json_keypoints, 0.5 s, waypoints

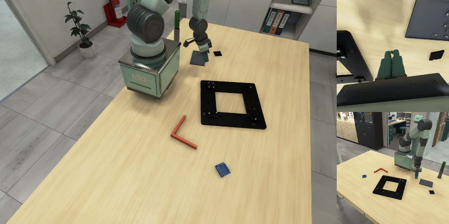R 210 258 83, 27 17 -95, -49 87 2, 6. Camera 394 -654 743, -26 55 -79, 91 42 -1
{"arm": {"points": [177.2, 236.9, 196.7, 216.4, 246.2, 82.9, 203.6, 269.1, 83.4]}}

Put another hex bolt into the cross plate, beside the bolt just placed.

{"arm": {"points": [331.2, 178.4, 216.9, 333.5, 169.7, 96.6, 311.9, 184.2, 97.9]}}
